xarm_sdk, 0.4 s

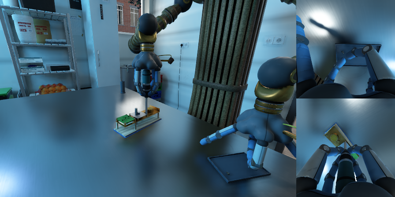R 583 21 173, 1 1 -100, 96 29 1, 24, tips 0 -21 178, 21 0 178, -1 22 178, -23 -1 178. L 471 436 19, 0 0 -100, 93 36 0, 8, tips 0 14 163, 146 0 158, 0 -14 163, -146 0 158. Base. Camera 945 519 345, -57 -76 -32, -80 60 1
right.set_servo_cartesian([582.9, 21.3, 172.7, 179.2, -0.1, 106.6])
right.set_gripper_position(105)
right.move_thumb(0.0, -21.5, 178.1)
right.move_index(20.8, 0.2, 177.7)
right.move_middle(-0.7, 22.3, 177.6)
right.move_ring(-22.5, -1.0, 177.5)
left.set_servo_cartesian([470.8, 435.9, 18.9, 179.9, 0.0, 111.3])
left.set_gripper_position(33)
left.move_thumb(0.0, 13.6, 162.9)
left.move_index(145.9, 0.0, 157.8)
left.move_middle(0.2, -13.7, 162.8)
left.move_ring(-145.9, 0.2, 157.5)
base.move(0.0, 0.0, 0.0)

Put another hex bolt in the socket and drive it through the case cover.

right.set_servo_cartesian([583.3, 20.8, 166.9, 179.1, -0.1, 106.4])
right.set_gripper_position(41)
right.move_thumb(2.0, 6.5, 159.2)
right.move_index(-17.5, -0.3, 148.7)
right.move_middle(-0.8, -16.7, 147.7)
right.move_ring(14.8, -1.2, 150.4)
left.set_servo_cartesian([471.1, 435.6, 18.9, 179.9, -0.1, 111.3])
left.move_index(145.4, 0.0, 158.3)
left.move_middle(0.2, -14.1, 163.1)
left.move_ring(-146.2, 0.2, 157.4)
base.move(-0.2, -0.2, -0.1)
